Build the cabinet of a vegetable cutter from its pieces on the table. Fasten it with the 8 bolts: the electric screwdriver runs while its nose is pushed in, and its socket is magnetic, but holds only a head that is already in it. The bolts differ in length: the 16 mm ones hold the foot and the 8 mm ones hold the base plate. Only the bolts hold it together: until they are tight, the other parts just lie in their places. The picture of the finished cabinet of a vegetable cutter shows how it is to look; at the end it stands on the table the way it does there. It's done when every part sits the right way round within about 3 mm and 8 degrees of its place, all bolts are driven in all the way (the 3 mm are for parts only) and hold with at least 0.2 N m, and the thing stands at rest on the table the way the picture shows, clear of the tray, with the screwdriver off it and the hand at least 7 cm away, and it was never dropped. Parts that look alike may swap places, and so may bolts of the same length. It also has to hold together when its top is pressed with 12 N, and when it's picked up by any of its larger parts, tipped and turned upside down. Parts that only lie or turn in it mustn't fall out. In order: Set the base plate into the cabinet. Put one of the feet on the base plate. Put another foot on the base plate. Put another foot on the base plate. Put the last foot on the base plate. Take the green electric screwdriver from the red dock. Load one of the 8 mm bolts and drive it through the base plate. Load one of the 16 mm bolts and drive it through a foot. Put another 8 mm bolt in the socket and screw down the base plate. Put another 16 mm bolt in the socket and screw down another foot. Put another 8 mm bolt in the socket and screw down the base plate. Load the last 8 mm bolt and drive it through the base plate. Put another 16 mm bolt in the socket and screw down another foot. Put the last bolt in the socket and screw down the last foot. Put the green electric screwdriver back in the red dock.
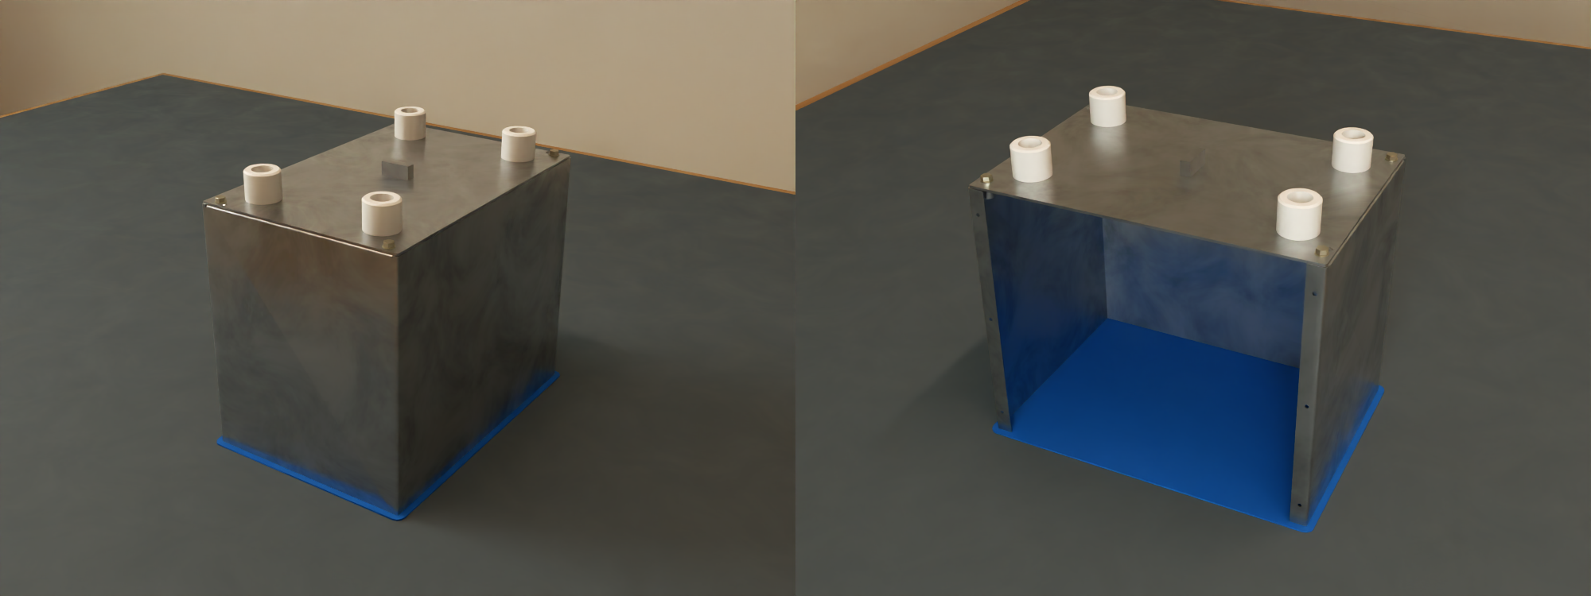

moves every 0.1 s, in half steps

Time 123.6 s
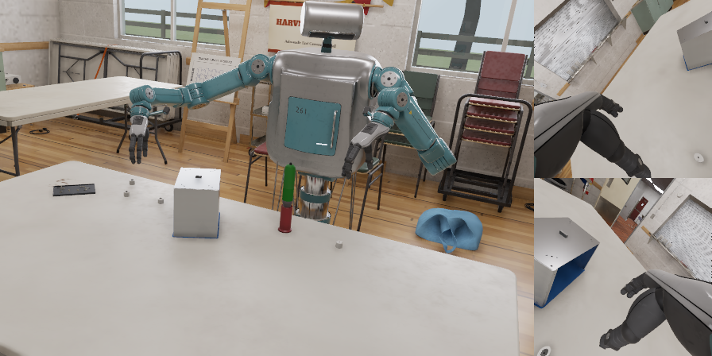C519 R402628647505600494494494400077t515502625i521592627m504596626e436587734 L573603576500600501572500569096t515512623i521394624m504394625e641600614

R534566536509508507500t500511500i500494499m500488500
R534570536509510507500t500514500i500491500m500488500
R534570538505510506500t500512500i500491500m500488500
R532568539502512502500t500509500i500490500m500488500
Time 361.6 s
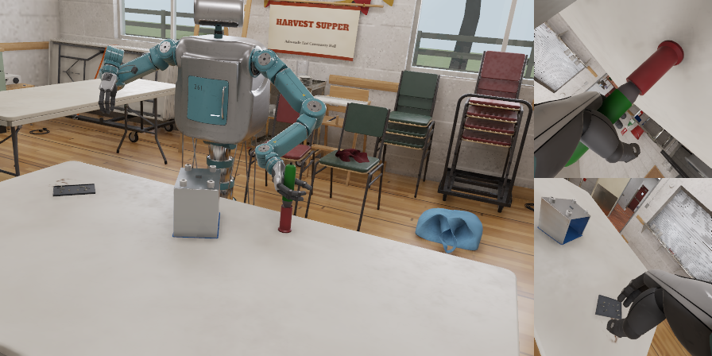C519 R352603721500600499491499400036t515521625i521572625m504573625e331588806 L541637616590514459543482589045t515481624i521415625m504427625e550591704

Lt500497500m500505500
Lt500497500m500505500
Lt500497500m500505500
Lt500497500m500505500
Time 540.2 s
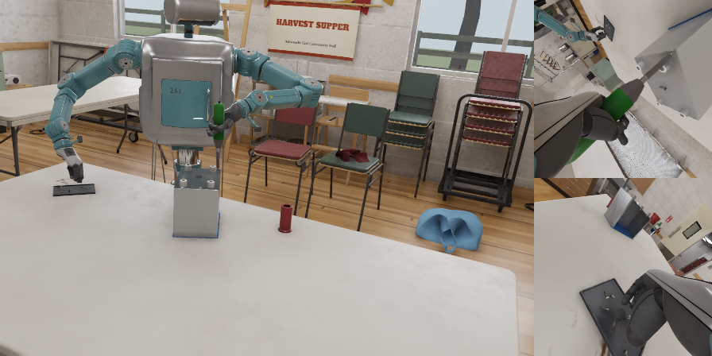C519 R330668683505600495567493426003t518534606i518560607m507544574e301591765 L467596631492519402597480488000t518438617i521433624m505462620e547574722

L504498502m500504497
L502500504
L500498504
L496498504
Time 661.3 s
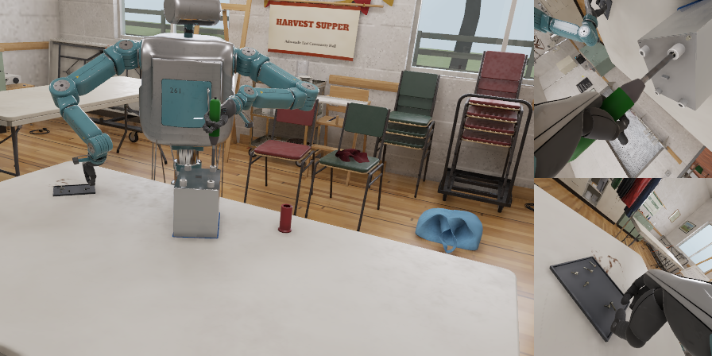C519 R343669682497600506447493585003t517534606i518561608m507543574e318587701 L466592627509519402598483506000t519438617i522432624m505462620e543576717

hold
L498500502
L496500500
hold
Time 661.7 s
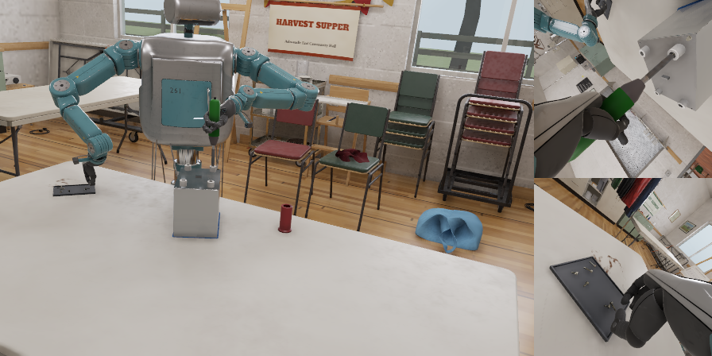C519 R343668682497600506447493585003t517534606i518561608m507543574e318587701 L466592627509519402598483506000t519438617i522432624m505462620e542577717

L500500498m501505497
hold
L502498500
L502498502m500503498
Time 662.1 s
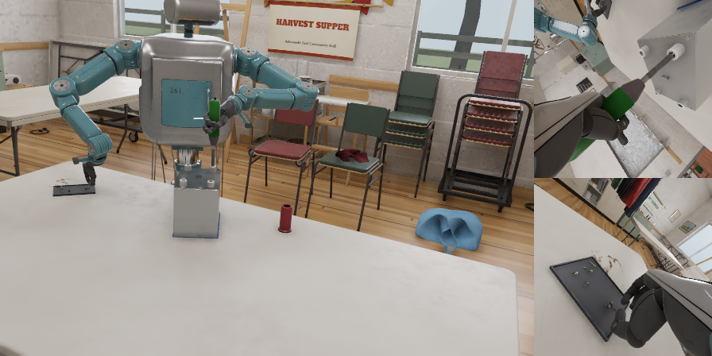C519 R343669682497600506447493585003t517534606i518561608m507543574e318587701 L466592627509519402598483506000t518438617i522432624m505462620e542577717

L502500504
hold
L498500502m500504498
L496498500
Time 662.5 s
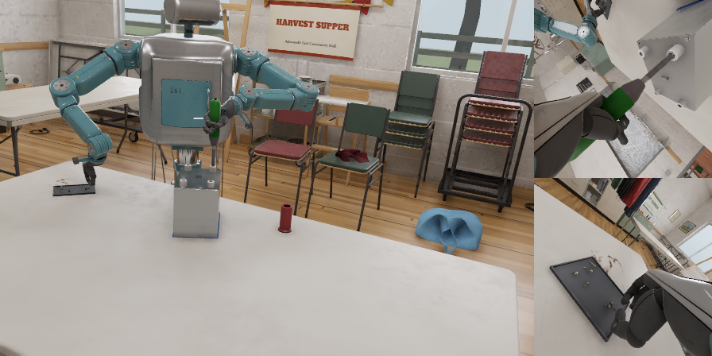C519 R343669682497600506447493585003t517534606i518561608m507543574e318587701 L466592627509519402598483506000t518438617i522432624m505462620e543577718

hold
L500498498m501505497
L502500500
hold
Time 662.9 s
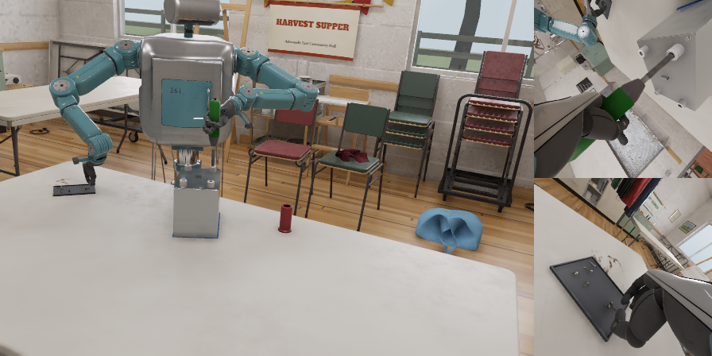C519 R343669682497600506447493585003t517534606i518561608m507543574e318587701 L466592627509519402598483506000t518438617i522432624m505462620e542577717

Lm500503498
L500498500m500503499
hold
Lm500504497
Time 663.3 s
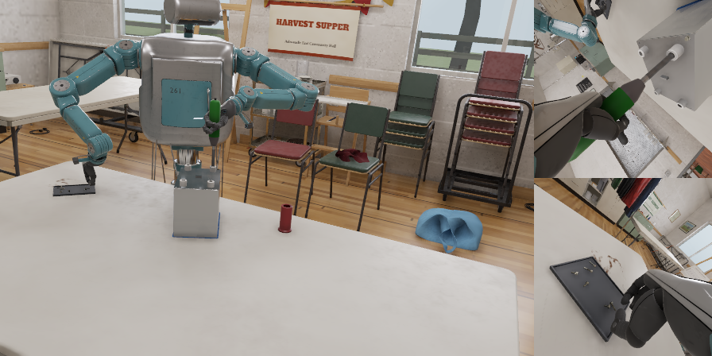C519 R343669682497600506447493585003t517534606i518561608m507543574e318587701 L466592627509519402598483506000t518438617i522432624m505461621e543577717

Lm501506496
Le493526507
Lm500504498
Lm500503499
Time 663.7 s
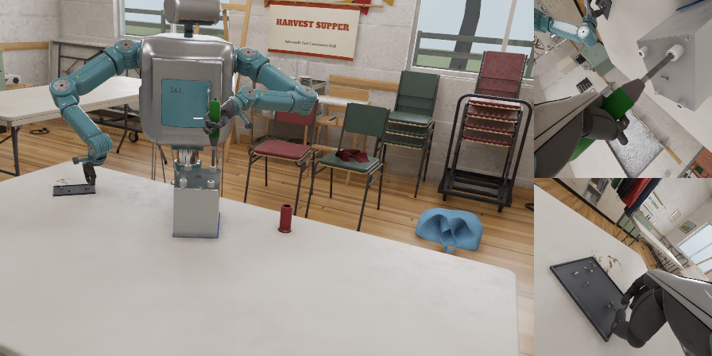C519 R343668682497600506447493585003t517534606i518561608m507543574e318587701 L466593627509519402598483506000t518438617i522432624m505462619e542580718

hold
Lm500504497
hold
hold
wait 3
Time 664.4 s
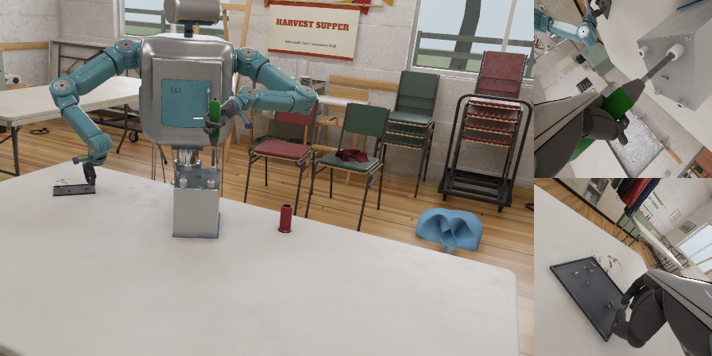C519 R343669682497600506447493585003t517534606i518561608m507543574e318587701 L466592627509519402598483506000t519438617i522432624m505462619e541580718

hold
L500500500
L500502500
Lm500504498
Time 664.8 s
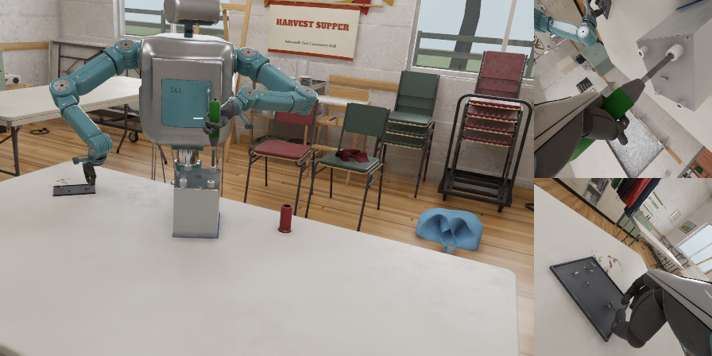C519 R343669682497600506447493585003t517534606i518561608m507543574e318587701 L466593627509519402598483506000t519438617i522432624m505462619e541581718

hold
hold
L500500502
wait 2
L498498502
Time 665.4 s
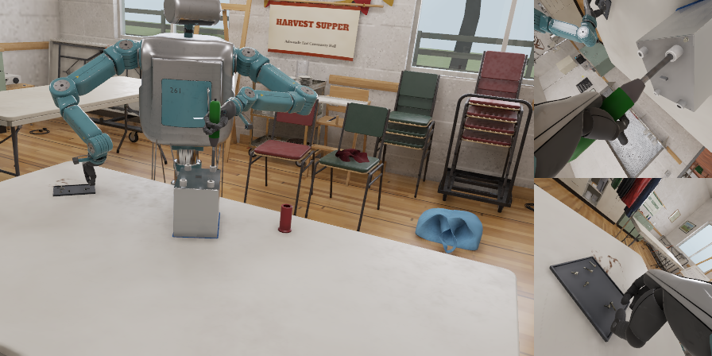C519 R343669682497600506447493585003t517534606i518561608m507543574e318587701 L466593627509519402598483506000t519438617i522432624m505462620e541581719

L498498500
L498500498
L502500498
hold
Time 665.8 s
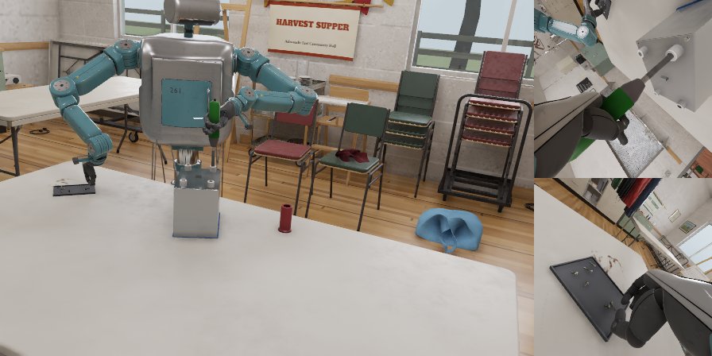C519 R343668682497600506447493585003t517534606i518561608m507543574e318587701 L466593627509519402598483506000t519438617i522432624m505462620e541581718

L502500502
L500500504
hold
L498498500
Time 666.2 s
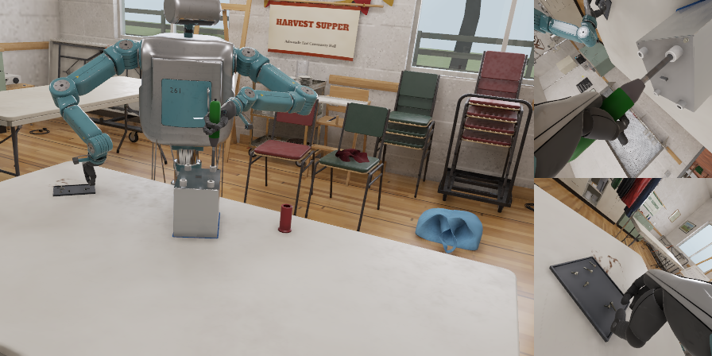C519 R343669682497600506447493585003t517534606i518561608m507543574e318587701 L466593627509519402598483506000t519438617i522432624m505462620e542581719

hold
hold
hold
hold
Le498510504
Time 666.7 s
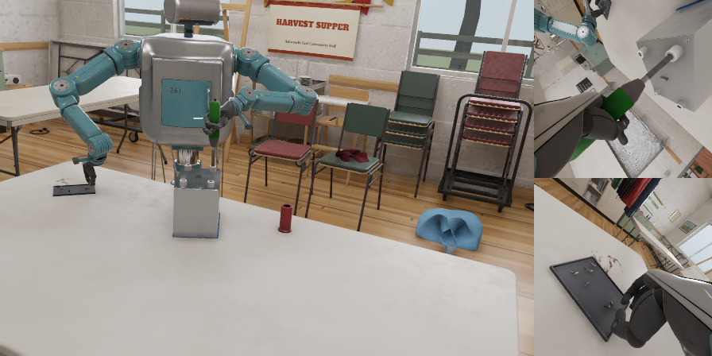C519 R343669682497600506447493585003t517534606i518561608m507543574e318587701 L466593627509519402598483506000t519438617i522432624m505462620e541581719

hold
hold
L500502500
L500506500
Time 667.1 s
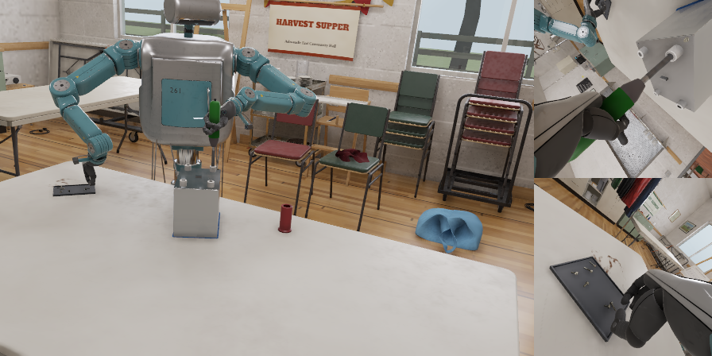C519 R343668682497600506447493585003t517534606i518561608m507543574e318586701 L466593627509519402598483506000t518438617i522432624m505462620e541582719

L500508502
L500510502
hold
hold
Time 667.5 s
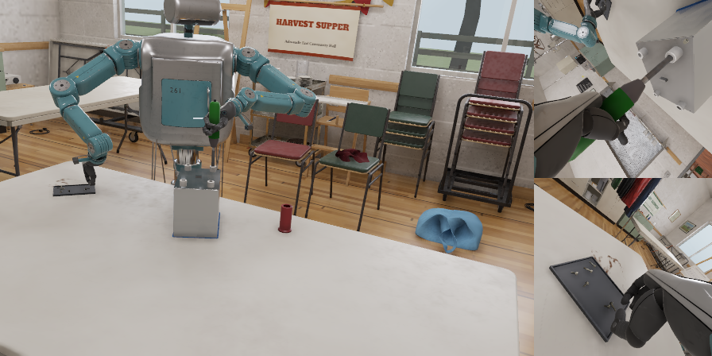C519 R343668682497600506447494585003t517534606i518561608m507543574e318587701 L466594627509520402599484505000t518438617i522433624m505462620e541583719

L502508500
hold
hold
hold
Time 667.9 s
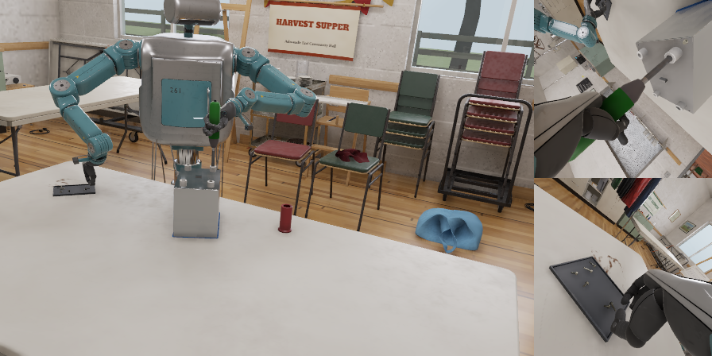C519 R343669682497600506447494585003t517534606i518561608m507543574e318587701 L466594627509520402599484505000t518438617i522433624m505462620e541583719

L500508500
hold
hold
hold
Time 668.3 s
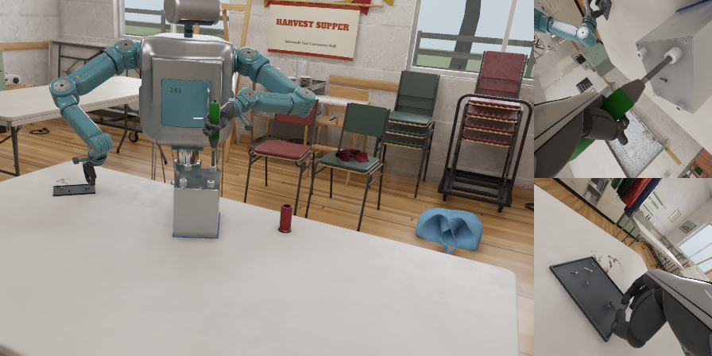C519 R343668682497600506447494585003t517534606i518561608m507543574e318587701 L466594627509520402599484505000t518438617i522433624m505462620e541583719

hold
L500508500
Lm500504498
hold
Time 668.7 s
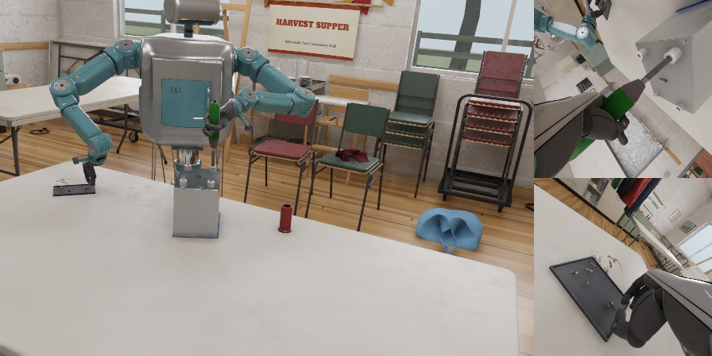C519 R343668682497600506447494585003t517534606i518561608m507543574e318587701 L466594627509520402599484505000t518438617i522433624m505462620e541583719

hold
hold
L500508502
hold
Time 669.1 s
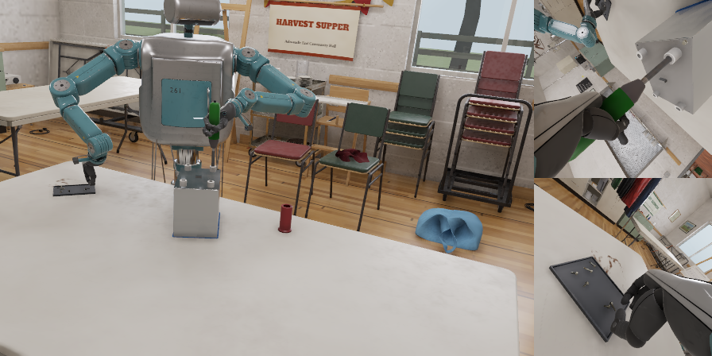C519 R343668682497600506447494585003t517534606i518561608m507543574e318587701 L466595627509520402599484505000t518438617i522433624m505462620e541583719

L502508500
hold
hold
L500508500
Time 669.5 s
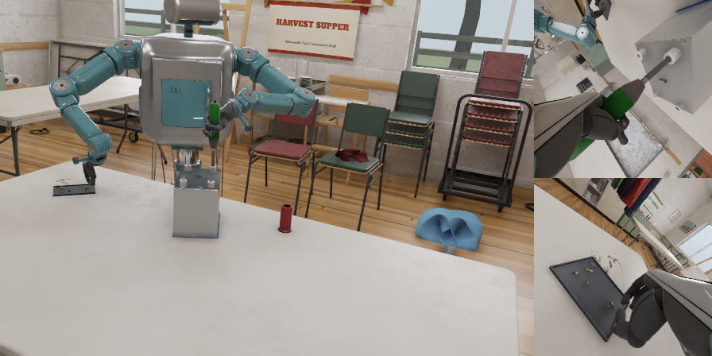C519 R343668682497600506447494585003t517534606i518561608m507543574e318587701 L466595627509520402599484505000t518438617i522433624m505462620e541583719

hold
hold
hold
L500508500
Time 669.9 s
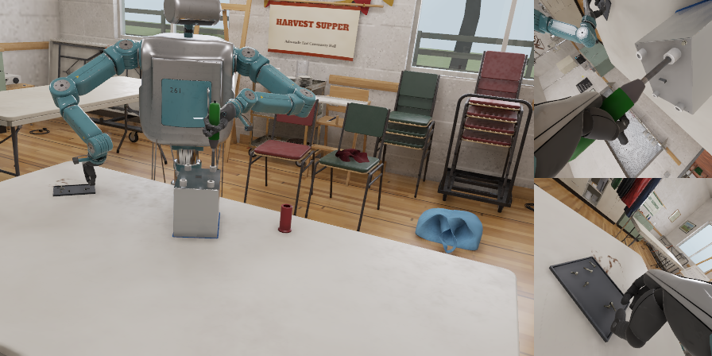C519 R343668682497600506447494585003t517534606i518561608m507543574e318587701 L466595627509520402599484505000t518438617i522433624m505462620e541583719

hold
hold
L502508502
hold
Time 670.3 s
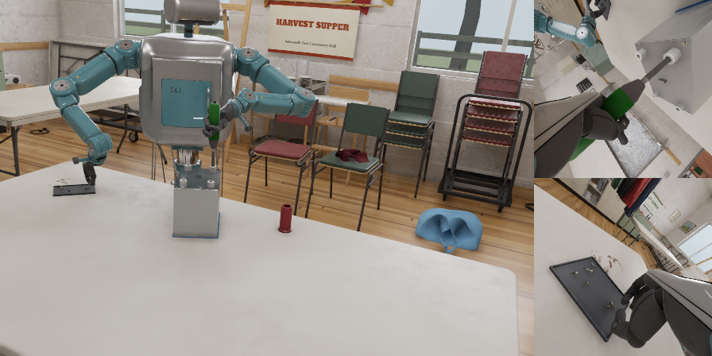C519 R343668682497600506447494585003t517534606i518561608m507543574e318587701 L466595627509520402599484505000t518438617i522433624m505462620e541583719

L500510500
hold
L500508500
hold
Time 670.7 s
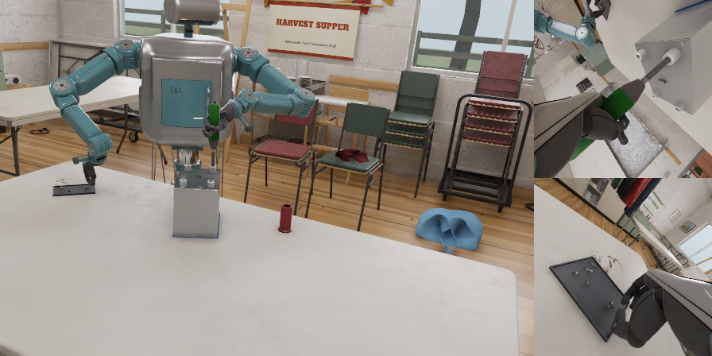C519 R343668682497600506447494585003t517534606i518561608m507543574e318587701 L466595627509520402599484505000t518438617i522433624m505462620e541583719

hold
L502510500
hold
hold
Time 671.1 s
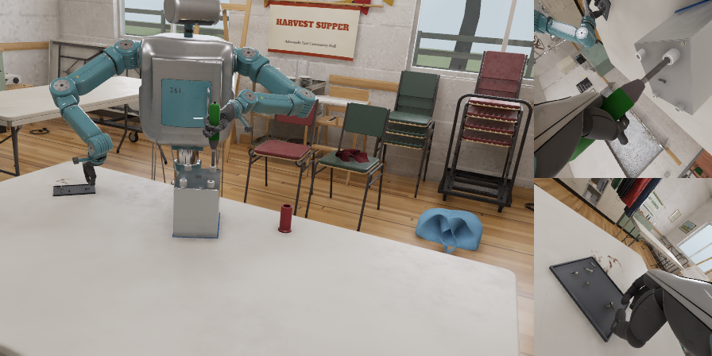C519 R343668682497600506447494585003t517534606i518561608m507543574e318587701 L466595627509520402599484505000t518438617i522433624m505462620e541583719

hold
hold
hold
L500510502
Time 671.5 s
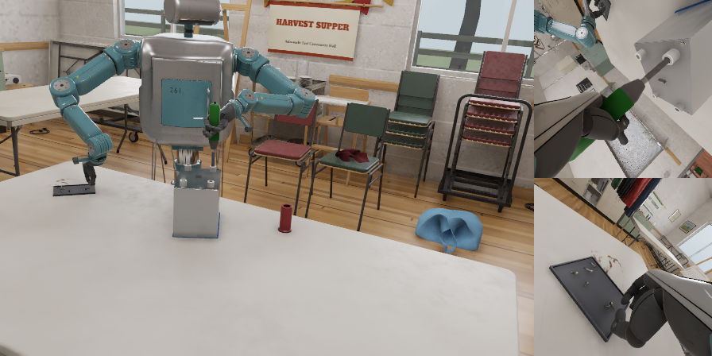C519 R343668682497600506447494585003t517534606i518561608m507543574e318587701 L466596627509520402599484505000t518438617i522433624m505462620e541583719

hold
hold
hold
hold
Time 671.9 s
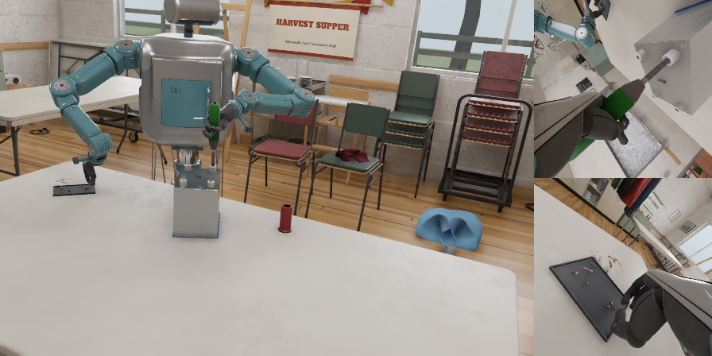C519 R343668682497600506447494585003t517534606i518561608m507543574e318587701 L466596627509520402599484506000t518438617i522433624m505462620e540584720

hold
hold
hold
Le495518507
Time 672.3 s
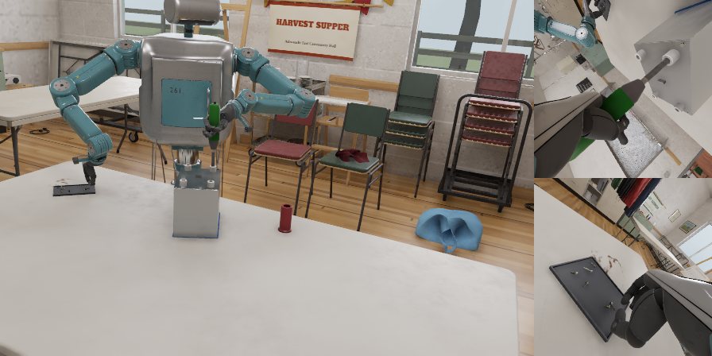C519 R343668682497600506447494585003t517534606i518561608m507543574e318587701 L466596627509520402599484505000t518438617i522433624m505462620e541584720

hold
Lm501505497
L500506500
L500494500
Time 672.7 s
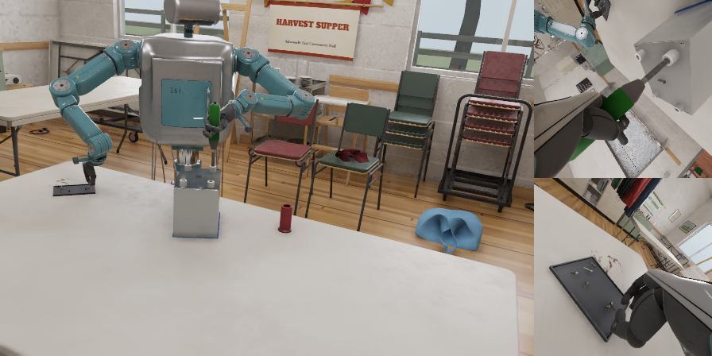C519 R343668682497600506447494585003t517534606i518561608m507543574e318587701 L466596627509520402599484505000t518438617i522433624m505462620e540585720

L500476500m500504498
L500464500m500503498
L498452500m500504498
L500470502
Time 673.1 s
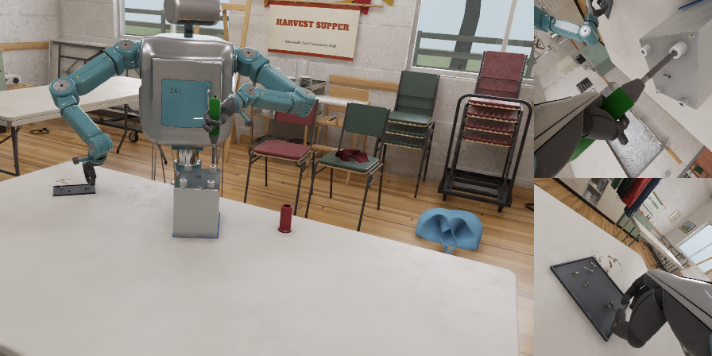C519 R343668682497600506447493585003t517534606i518561608m507543574e318587701 L466589627509519402598483505000t519438617i522433624m505462620e541582718

hold
L500498500m501505497
hold
hold
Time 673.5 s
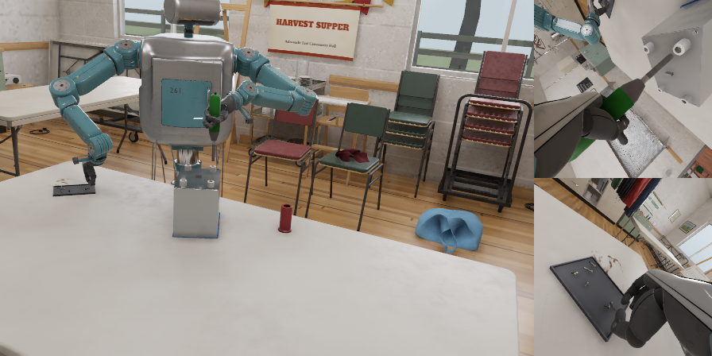C519 R343668682497600506447493585003t517534606i518561608m507543574e318587701 L466588627509519402598483506000t518438617i522433624m505462620e541581718

hold
Lm500504498
hold
hold
Lm501505497
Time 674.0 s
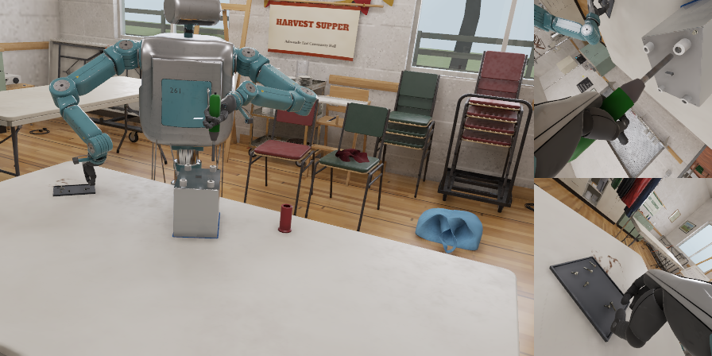C519 R343668682497600506447493585003t517534606i518561608m507543574e318587701 L466588627509519402598483506000t519438617i522433624m505462620e541581718

hold
hold
hold
Lm500504498
hold
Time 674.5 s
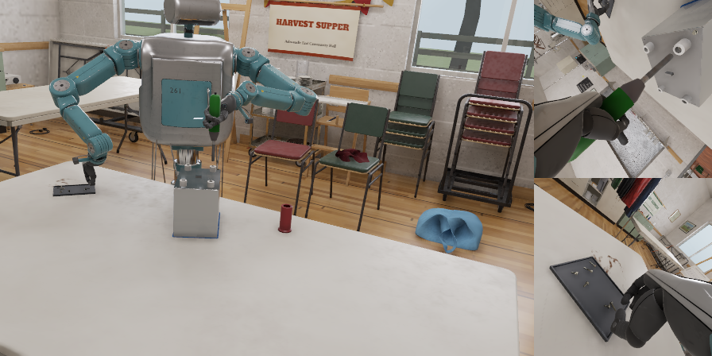C519 R343668682497600506447493585003t517534606i518561608m507543574e318587701 L466588627509519402598483506000t518438617i522433624m505462620e541581718

hold
Lm501505496
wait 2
Lm500503499
hold
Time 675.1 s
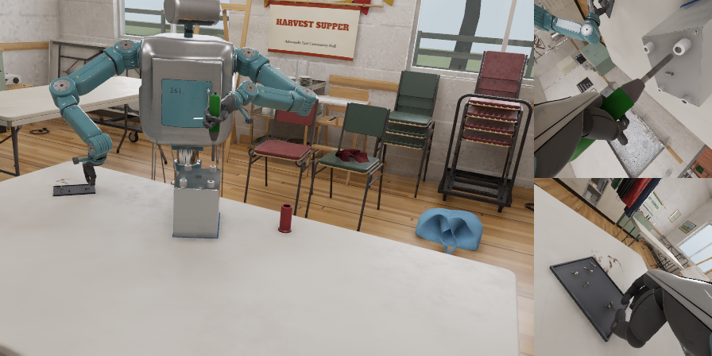C519 R343668682497600506447493585003t517534606i518561608m507543574e318587701 L466588627509519402598483506000t518438617i522433624m505463619e541581718

hold
Lm500504497
Lm501505497
hold
hold
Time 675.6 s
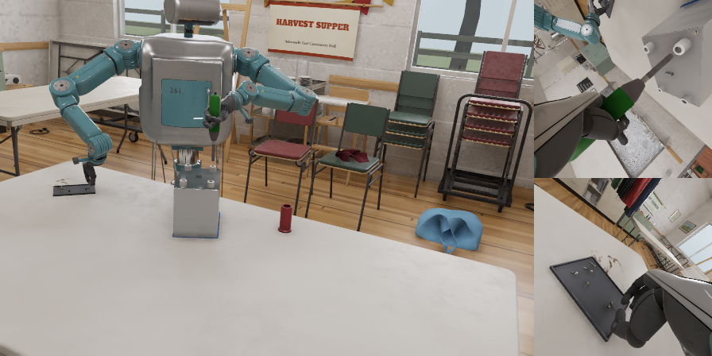C519 R343668682497600506447493585003t517534606i518561608m507543574e318587701 L466588627509519402598483506000t518438617i522433624m505462620e541581718

Lm500504498
hold
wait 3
Lm501505497
hold
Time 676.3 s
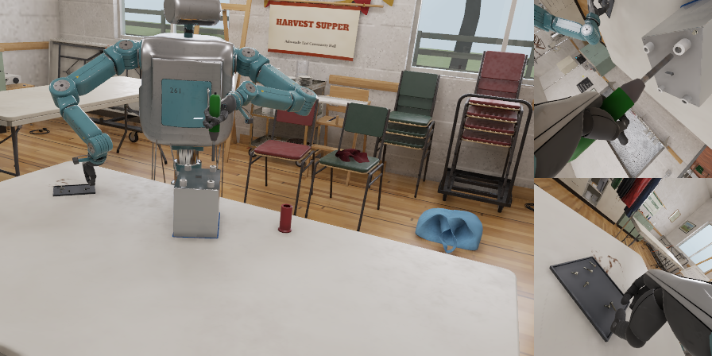C519 R343668682497600506447493585003t517534606i518561608m507543574e318587701 L466588627509519402598483506000t519438617i522433624m505462620e541581718

hold
Lm500504498
hold
hold
Lm501505497
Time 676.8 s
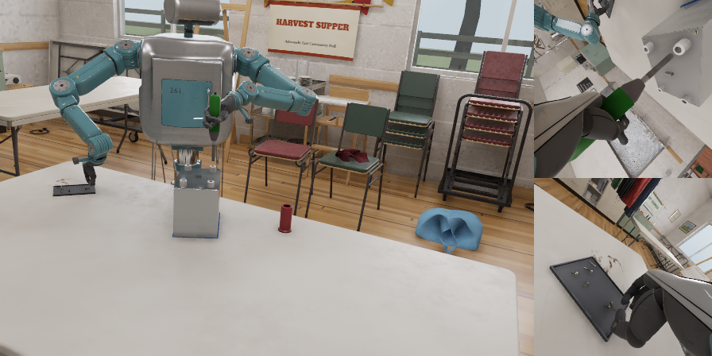C519 R343669682497600506447493585003t517534606i518561608m507543574e318587701 L466588627509519402598483506000t519438617i522433624m505462620e541581718

hold
hold
hold
Lm500504497
hold
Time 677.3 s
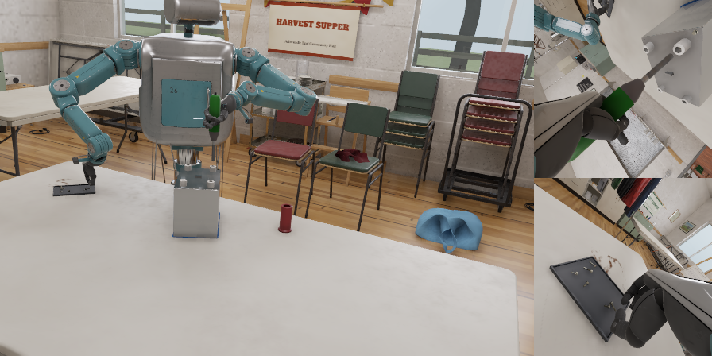C519 R343669682497600506447493585003t517534606i518561608m507543574e318587701 L466588627509519402598483506000t518438617i522433624m505462619e541581718

hold
hold
hold
hold
hold
hold
hold
hold
hold
hold
hold
hold
hold
hold
hold
hold
hold
hold
hold
hold
Lm500504498
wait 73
Li498518494
hold
hold
hold
hold
hold
hold
hold
hold
hold
hold
Lm500504498
hold
hold
hold
hold
hold
hold
Lt504484490
hold
hold
hold
hold
hold
R500500502500494500500
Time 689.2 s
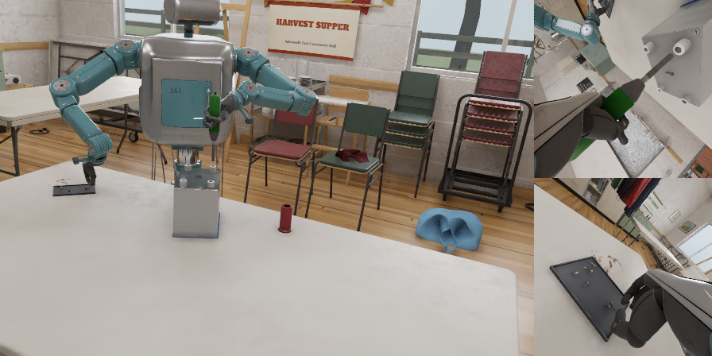C519 R343669682497600506447493584003t517534606i518561608m507543574e318587701 L466588627509519402598483506000t518438617i521432624m505462620e541581718

R496500502498482498500
R494498505496474496500
R495498507493470495500
R495500507493468495500
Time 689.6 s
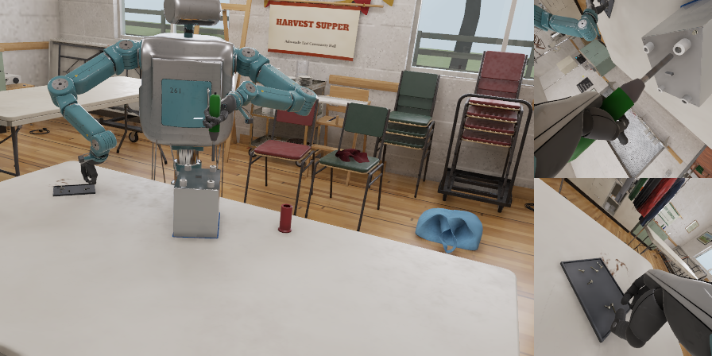C519 R342668683499600502431498572003t517534606i518561608m507543574e316585702 L466588627509519402598483506000t518438617i521432624m505462620e541581718

R495500507496472496500
R496500504498480498500
R498500502
hold
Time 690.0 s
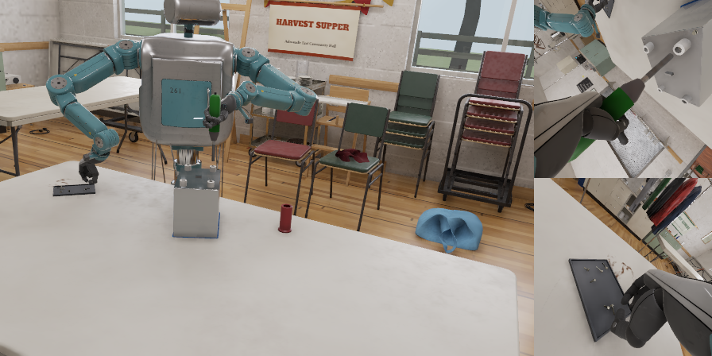C519 R342668684500600500423500564003t517534606i518561608m507543574e314584704 L466588627509519402598483506000t518438617i521432624m505462620e541581718

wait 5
Lt503484490
hold
Li500517494
Lt504484490
hold
Lm501505497
hold
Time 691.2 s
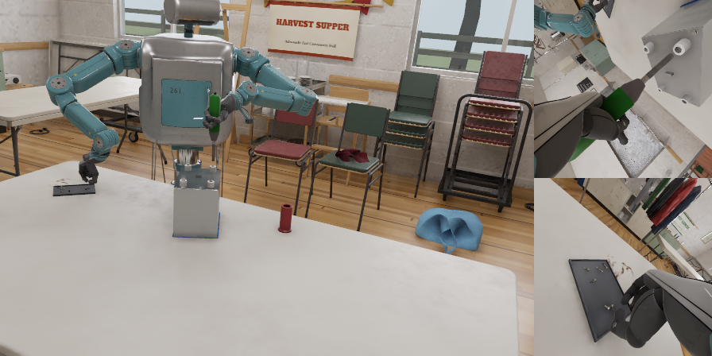C519 R342668684500600500423500564003t517534606i518561608m507543574e314584704 L466588627509519402598483506000t518438617i522433624m505462620e541581718

hold
Lm500504498
Lm500503498
hold
Lm500505497
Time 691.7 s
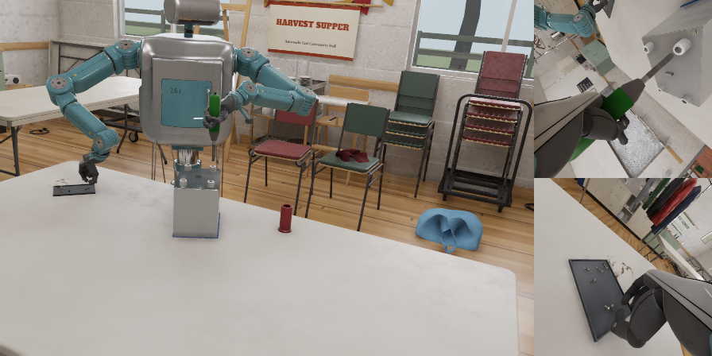C519 R342668684500600500423500564003t517534606i518561608m507543574e314584704 L466588627509519402598483506000t518438617i522433624m505462620e541581718

hold
R493508491500498498500
R484520482500496498500e507494489
R486526483500496500500e512490481
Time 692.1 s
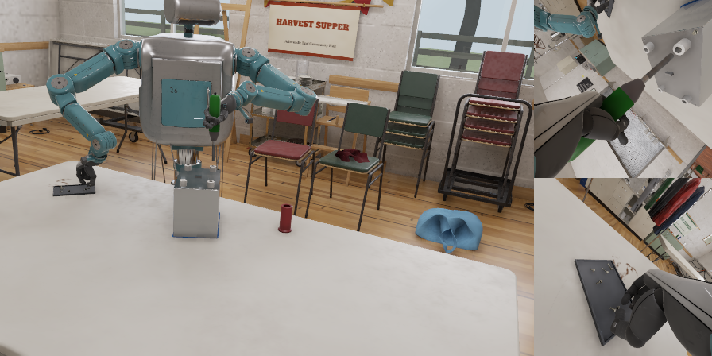C519 R340671681501600500422501562003t517534606i518561608m507543574e315584703 L466588627509519402598483506000t518438617i522433624m505462620e541581718

R491524489e514488478
R495514494
R498504498
hold
hold
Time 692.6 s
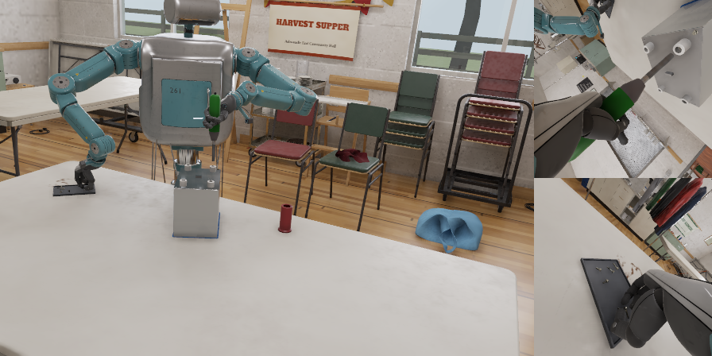C519 R339674680501600500422500562003t517534606i518561608m507543574e316583700 L466588627509519402598483506000t518438617i522433624m505462620e541581718

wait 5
R500504500 Li498517494
R500508500
R500512500e507500493
R500510500
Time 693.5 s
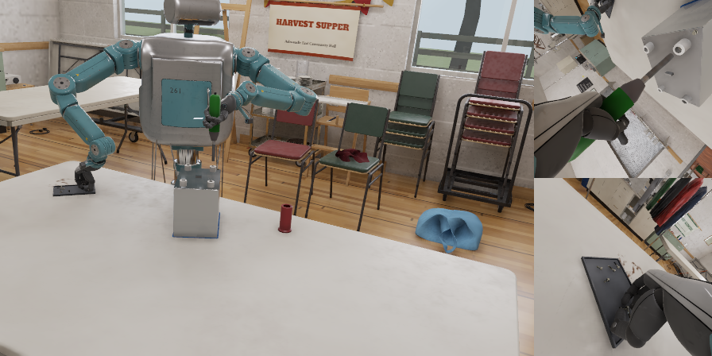C519 R339675680501600500422500562003t517534606i518560608m507543574e317583699 L466588627509519402598483506000t518438617i521432624m505462620e541581718

R500500500
hold
Ri499500501
hold
R500500500
